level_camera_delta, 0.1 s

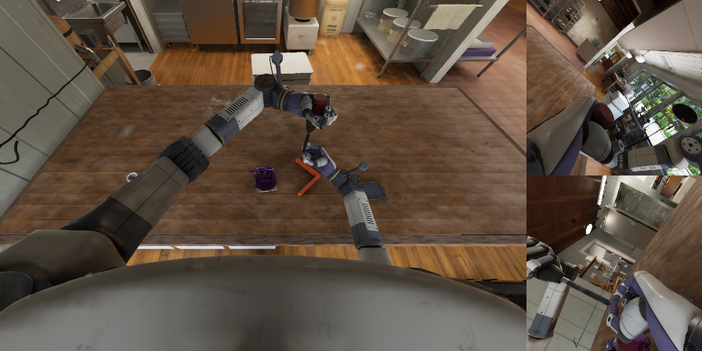R 137 499 410, -97 -26 0, 0 -1 100, 0, tips 18 39 106, 19 51 108, 7 43 71, -10 40 62, -21 40 57. L 167 304 346, 30 1 -95, -95 1 -30, 0, tips 16 -23 123, 20 -31 117, 7 -42 77, -10 -39 76, -22 -36 73. Base. Head 0 58. Camera 654, 0 85 53, 100 0 0

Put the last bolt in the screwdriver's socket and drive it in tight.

R501499499t501501499i500498499m500500500r500500500l500500500 L500499500501500500500t501490498i502509493m500500496r500498490l501497485 B500500500 E501500
